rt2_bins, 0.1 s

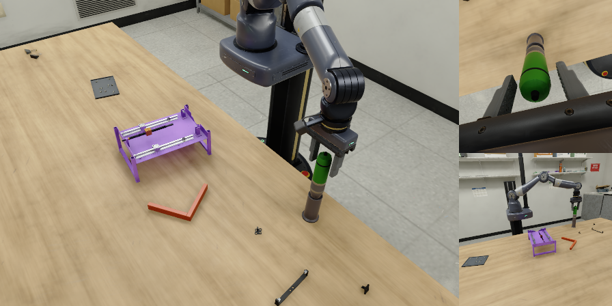R 344 593 206, 0 0 -100, -2 -100 0, 58. Base. Camera 936 974 842, -46 -58 -67, -79 61 1

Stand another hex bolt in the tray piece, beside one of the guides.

0 129 127 141 128 128 128 121 128 128 128
